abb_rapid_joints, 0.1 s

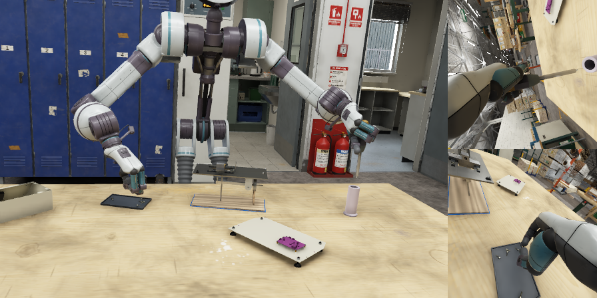R joints 32 45 -18 96 63 -62 -16, 669 -336 46, -6 11 -99, 85 52 0, 0, tips 24 46 133, 27 71 135, 9 55 93. L joints 40 50 -24 108 0 -52 -16, 801 465 277, 56 73 -39, -80 59 -6, 0, tips 84 -118 98, 31 -55 101, 7 -49 79. Torso joints 518. Base. Camera 1966 -312 532, -95 20 -24, 19 98 6
T_ROB_R: MoveAbsJ [32.1,44.7,-17.7,95.7,63.3,-61.8,-15.6], vmax, fine, tool0;
T_ROB_R: g_MoveTo 0.0;
T_ROB_R: Set_thumb [24.2,45.6,133.0];
T_ROB_R: Set_index [27.0,71.0,135.2];
T_ROB_R: Set_middle [8.8,54.6,92.6];
T_ROB_L: MoveAbsJ [40.5,50.3,-24.4,107.7,-0.2,-52.4,-15.5], vmax, fine, tool0;
T_ROB_L: g_MoveTo 0.0;
T_ROB_L: Set_thumb [83.5,-118.0,98.0];
T_ROB_L: Set_index [31.0,-54.6,100.5];
T_ROB_L: Set_middle [7.5,-48.8,79.3];
Set_torso [518.5];
Set_base [0.0,0.0,0.0];

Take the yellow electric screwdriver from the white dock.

T_ROB_R: Set_thumb [23.8,45.6,133.2];
T_ROB_R: Set_index [26.9,70.3,135.0];
T_ROB_R: Set_middle [8.8,54.6,92.0];
T_ROB_L: MoveAbsJ [40.7,50.4,-24.4,107.7,0.5,-52.7,-15.7], vmax, fine, tool0;
T_ROB_L: Set_thumb [83.3,-118.1,98.5];
T_ROB_L: Set_index [32.0,-53.7,95.6];
T_ROB_L: Set_middle [7.4,-50.7,74.9];
Set_base [0.1,0.0,0.0];
